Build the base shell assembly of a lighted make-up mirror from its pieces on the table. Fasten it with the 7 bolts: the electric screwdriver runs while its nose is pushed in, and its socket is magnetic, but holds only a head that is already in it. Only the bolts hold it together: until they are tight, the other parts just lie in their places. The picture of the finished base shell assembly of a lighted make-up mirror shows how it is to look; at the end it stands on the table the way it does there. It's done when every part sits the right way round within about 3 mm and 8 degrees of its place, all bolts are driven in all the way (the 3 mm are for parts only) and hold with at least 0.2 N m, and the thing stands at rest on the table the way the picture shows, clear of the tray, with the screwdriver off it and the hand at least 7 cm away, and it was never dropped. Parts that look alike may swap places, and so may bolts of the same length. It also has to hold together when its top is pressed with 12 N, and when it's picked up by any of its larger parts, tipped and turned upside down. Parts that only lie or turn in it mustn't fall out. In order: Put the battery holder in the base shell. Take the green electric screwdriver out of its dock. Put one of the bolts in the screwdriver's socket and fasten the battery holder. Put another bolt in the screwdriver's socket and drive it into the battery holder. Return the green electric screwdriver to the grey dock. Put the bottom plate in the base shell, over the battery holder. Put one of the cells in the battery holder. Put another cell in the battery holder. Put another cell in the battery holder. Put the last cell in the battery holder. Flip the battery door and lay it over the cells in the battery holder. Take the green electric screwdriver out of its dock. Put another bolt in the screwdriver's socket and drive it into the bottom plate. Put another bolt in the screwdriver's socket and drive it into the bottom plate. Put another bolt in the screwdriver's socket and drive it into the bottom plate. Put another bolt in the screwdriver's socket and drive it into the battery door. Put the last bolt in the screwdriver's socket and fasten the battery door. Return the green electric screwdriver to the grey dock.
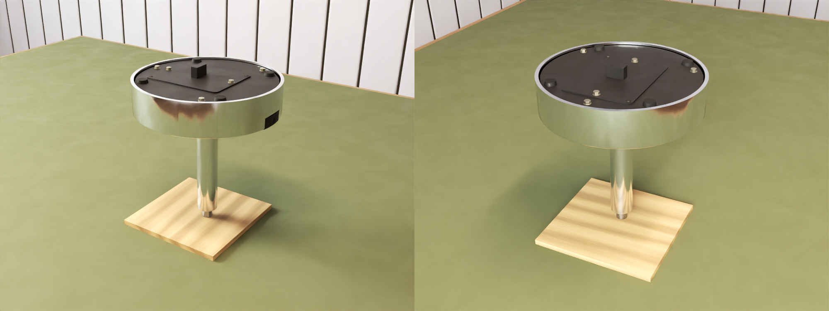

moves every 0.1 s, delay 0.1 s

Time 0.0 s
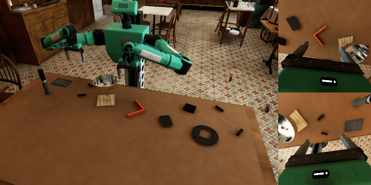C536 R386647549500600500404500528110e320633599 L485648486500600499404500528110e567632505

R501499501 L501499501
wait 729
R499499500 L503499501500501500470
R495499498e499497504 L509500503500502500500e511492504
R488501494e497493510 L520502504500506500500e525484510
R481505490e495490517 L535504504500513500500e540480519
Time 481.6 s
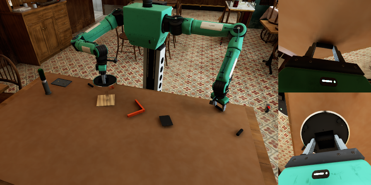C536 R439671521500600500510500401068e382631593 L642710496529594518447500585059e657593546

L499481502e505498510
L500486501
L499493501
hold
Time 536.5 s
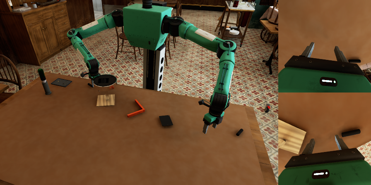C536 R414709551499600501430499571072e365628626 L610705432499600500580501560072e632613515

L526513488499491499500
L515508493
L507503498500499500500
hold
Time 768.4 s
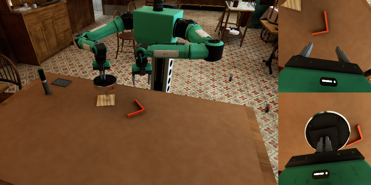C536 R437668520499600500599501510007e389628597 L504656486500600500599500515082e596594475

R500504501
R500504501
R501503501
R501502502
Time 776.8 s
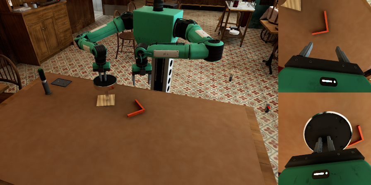C536 R437671520500600500599500510018e389629598 L504656486500600500599500515082e596594475

R500494500
R501488500
R501478500
R501469501e498484493
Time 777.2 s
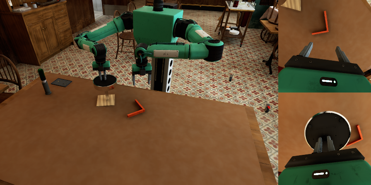C536 R437666520500600500599500510018e388627597 L504656486500600500599500515082e596594475

R501469501e496476494
R501478502
R500487502e498488498
hold
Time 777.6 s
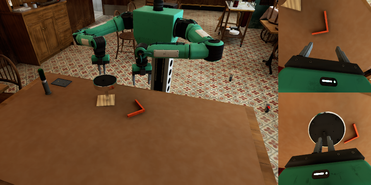C536 R437656520500600500599500510018e387619596 L504656486500600500599500515082e596594475

hold
hold
hold
hold
R501499501
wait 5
B500498500
B501492502
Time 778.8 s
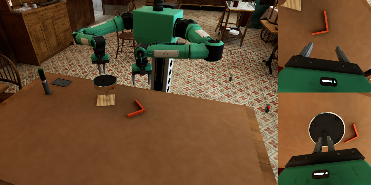C536 R437656520500600500599500510018e386619596 L504656486500600500599500515082e596594475

B501485503
B502477505
B503470506
B503463507
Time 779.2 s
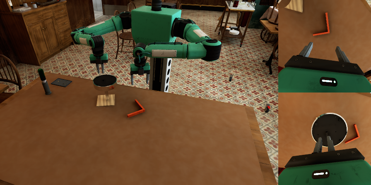C536 R432656522500600500599500512018e378619597 L499656488500600500599500516082e589594479

B504457508
B504452510
B505446511
B505441512
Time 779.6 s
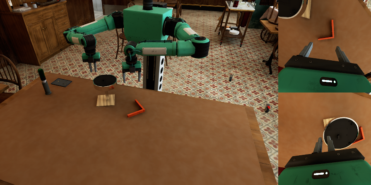C536 R417656526500600500599500514018e360619601 L484656495500600500598500519082e574594489

B506437513
B506433513
B507430514
B507429514
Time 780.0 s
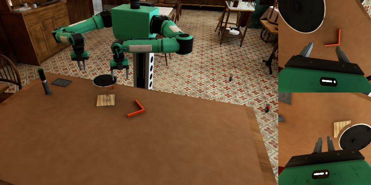C536 R395656533500600500598500518018e335619605 L464656504500600500597500522082e553594501

B507428514
B507427514
B507427515
B506429515
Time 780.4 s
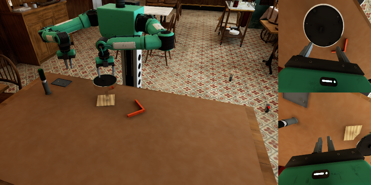C536 R370656538500600500598500522018e307619608 L440656512500600500596500527082e530594514

B506429514
B506432513
B506436513
B506440512
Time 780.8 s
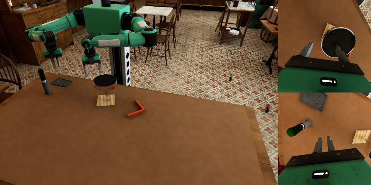C536 R345656543500600500597500526018e281619610 L417656520500600500595500531082e507594525

B506445511
B505450510
B504455509
B503462508
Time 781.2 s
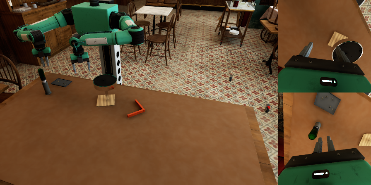C536 R327656545500600500596500529018e261619610 L399656525500600500594500534082e490594532

B502468506
B502475505
B502483504
B501490502
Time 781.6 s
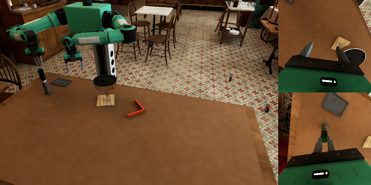C536 R316656547500600500595500531018e251619610 L388655528500600499594500535082e481594536

hold
hold
hold
hold
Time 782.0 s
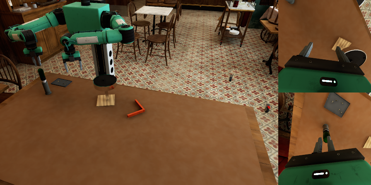C536 R315656547500600500595500531018e250619610 L388656528500600500593500536082e480594536

hold
hold
hold
hold
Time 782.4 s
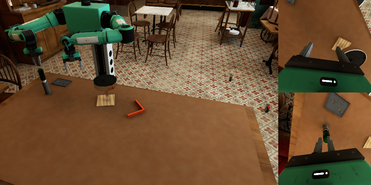C536 R315656547500600500595500531018e250619610 L388656528500600500593500536082e480594536

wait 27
R498497502 L498498502500499500470
R494493504 L494494503500497500500
R485488508 L487491504500492500500
R474483514e483480520 L480490505500483500500
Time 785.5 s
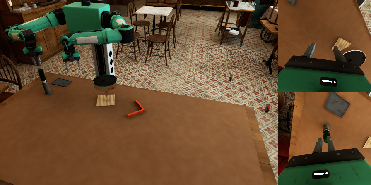C536 R314654548500600500595500531018e248617613 L386654528500600500592500539052e477593536

R464480519 L475490507500475500500
R456480521e477481537 L471491508500470500500
R454484522 L470493508500468500500
R454486522 L469494508500468500500
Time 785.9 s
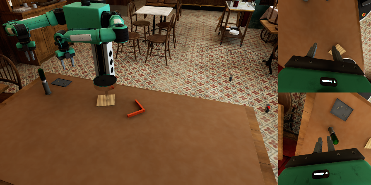C536 R297647555500600500595500531018e238609628 L374651531500600500571500570052e466591533

R454488522 L469495508500468500500e467494497
R453490523e487492541 L470495507500467500500
R452493524 L470496507499467500500
R453497524 L471498508499468500500
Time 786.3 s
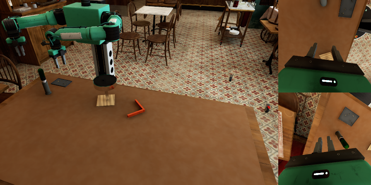C536 R277642565501600500595499531018e232606647 L361649533500600500530500595052e452588532

R454502523 L471501509500468500500
R457505520 L471499508500467501500
R464507517 L470500507500467501500
R476507511 L471500507500468500500
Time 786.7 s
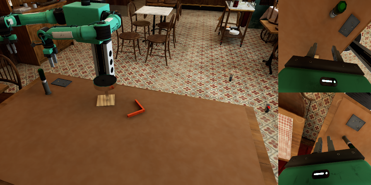C536 R257644574501600500595499531018e230604663 L348649537500600499482501598052e439589533

R487505506 L471501507500468500500
L471503507499467501500e468499506
R500500501 L471505507499467501500
L470505508500468501500
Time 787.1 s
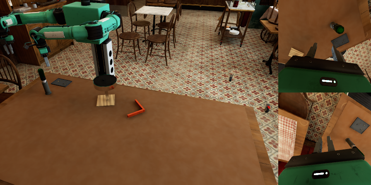C536 R252646576501600500595499531018e230604665 L334650539500600499438501579052e426589535

L471508508500469500500
L473510508500471500500e469505510
L478510507500477501500
L484507505499486501500
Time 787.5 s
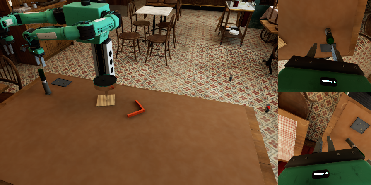C536 R251646576500600500595500531018e230604665 L322654542501600500411501545052e414591539

L491505503499494501500
L497502501
L500500501
hold
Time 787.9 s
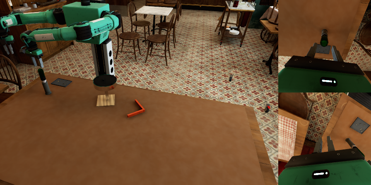C536 R252646576500600500595500531018e230604665 L318656543500600499407500536052e411592540

hold
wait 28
L502502500
L503506500
L504515500500503500500
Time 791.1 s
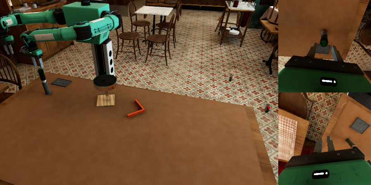C536 R252646576500600500595500531018e230604665 L318657543500600499407500537052e411593540

L504524500500508500500
L503531500500512500500
L501534501500514500500e495518502
Re500499498 L501532501500512500500
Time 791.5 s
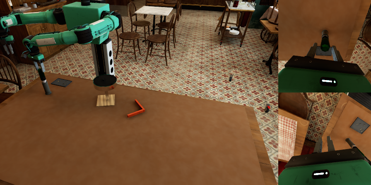C536 R252646576500600500595500531018e230605665 L319670543500600500414500551052e411600540

L501528501500508500500
L502521500
L502517501
L501508500
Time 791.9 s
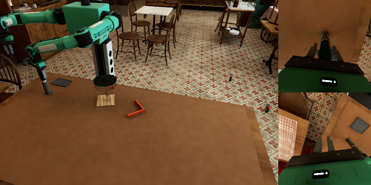C536 R252646576500600500595500531018e230604665 L319680543500600500418501557052e410605540

L501503501
hold
L502499501500500500460
L502499501500500500460
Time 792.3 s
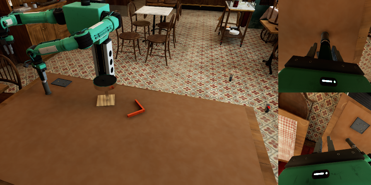C536 R252646576500600500595500531018e230604665 L319682543500600500418500557052e410605540

L501499501500500500460
L502499500500500500468
hold
hold
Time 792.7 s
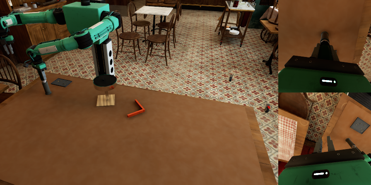C536 R251646576500600500595500531018e230604665 L318682543500600500418500557032e410605540

hold
hold
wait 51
R505499501500500500506 L503496499
R511500502500501500500 L503490499
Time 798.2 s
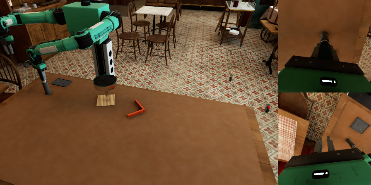C536 R252646576501600500595499531024e230604665 L318681543499600500418499557032e410605540

R520504503500504501500 L503479499
R531511504500508501500 L502465500499500500500
R540519505500512500500 L501456501
R544525505500514500500 L501453500
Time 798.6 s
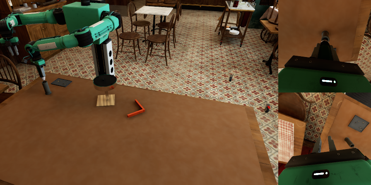C536 R264651577500600500598500520024e230606663 L319669543500600499418500557032e411599539

R544529505500515500500 L502453499e501476500
R544531505500516500500 L505454497500499500500
R543531505500516499500 L514459493502495501500
R542531505500516500500 L528466486505489503500e532488490
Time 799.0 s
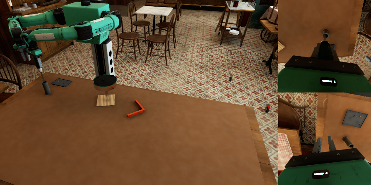C536 R282665579500600500600500497024e231612656 L321651541499600500416499554032e415590538

R541532504500515500500e506517478 L539474481507484505500
R541534504500515500500 L544479479509482505500
R540534505499516500500 L545481480510481504500
R539535505499516500500 L545483480510481504500
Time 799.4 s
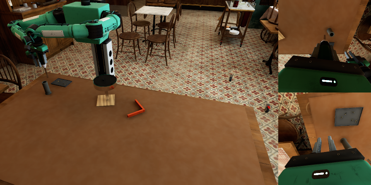C536 R299680581499600500597501474024e235620647 L338641532491599511406488531032e436588533

R538535504500515500500 L544483479510481503500e549503496
R538537503500515500500 L544485478510481502500
R536537503500515500500 L543485477511481502500
R532536505500514500500 L544486477511482502500e541504503
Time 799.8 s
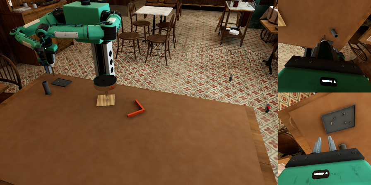C536 R314696582499600500588501453024e241633637 L357635523482596522402482501032e457590532

R525530505499511500500e513523487 L545486477512482501500
R516521503499506500500 L545487477512482501500
R509511501 L545487477512482500500
R504505501500501500500 L545487478513483499500e529502507
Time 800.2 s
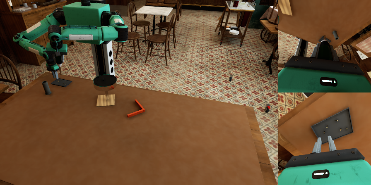C536 R322706583499600500583501444024e246641633 L376630512473590533406483471032e474591535

L545487478514484499500
R500499501 L545488479514484499500
L544490481513484498500
L542492483512486498500e518501507
